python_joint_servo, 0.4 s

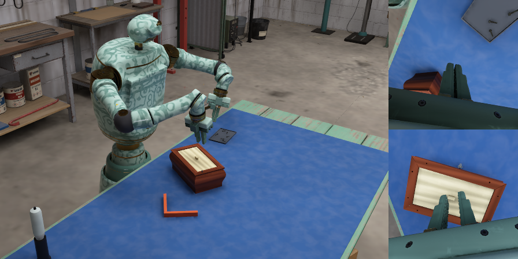R joints 88 34 -70 93 123 -111 3, 544 -129 185, 1 24 -97, 100 0 1, 18. L joints 70 53 -61 121 117 -99 32, 432 163 138, -1 -37 -93, 87 45 -18, 2. Torso joints 259. Base. Camera 1427 -1550 1087, -48 75 -45, 83 55 2
right.servo_j([1.540, 0.598, -1.216, 1.617, 2.155, -1.945, 0.044])
right.gripper.move(0.018)
left.servo_j([1.214, 0.929, -1.063, 2.112, 2.036, -1.730, 0.550])
left.gripper.move(0.002)
torso.move(0.259)
base.move(0.000, 0.000, 0.000)

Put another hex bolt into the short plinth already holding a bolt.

right.servo_j([1.411, 0.590, -1.140, 1.854, 2.044, -1.705, 0.133])
left.servo_j([1.040, 0.730, -0.916, 2.034, 1.920, -1.532, 0.096])
left.gripper.move(0.000)
